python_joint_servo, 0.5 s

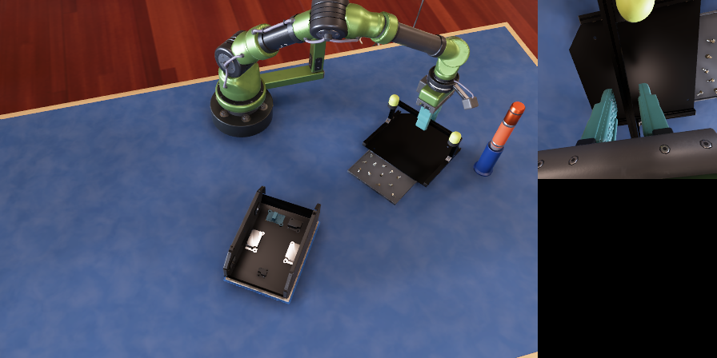R joints -37 44 42 85 -54 76 -147, 214 431 86, 2 -3 -100, 53 -85 3, 30. Camera 962 -178 1086, -55 15 -82, 26 97 0
arm.servo_j([-0.643, 0.772, 0.736, 1.487, -0.949, 1.327, -2.572])
arm.gripper.move(0.030)

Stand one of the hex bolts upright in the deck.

arm.servo_j([-0.665, 0.774, 0.721, 1.323, -0.967, 1.491, -2.717])
